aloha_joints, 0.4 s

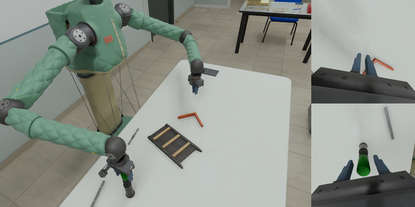R joints 35 79 -44 96 80 -81 -77, 662 -694 176, 0 0 -100, -100 0 0, 60. L joints 59 35 -73 104 64 -93 124, 728 81 128, 0 0 -100, 86 -51 0, 14. Torso joints 768. Camera 1070 -1028 1011, -40 65 -65, 88 46 -8
[1.024, 0.606, -1.277, 1.812, 1.125, -1.629, 2.160, 0.12, 0.607, 1.384, -0.776, 1.673, 1.395, -1.420, -1.339, 0.54, 0.768]

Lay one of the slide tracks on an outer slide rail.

[1.024, 0.605, -1.277, 1.811, 1.125, -1.630, 2.160, 0.12, 0.672, 1.411, -0.723, 1.684, 1.436, -1.532, -1.308, 0.18, 0.768]
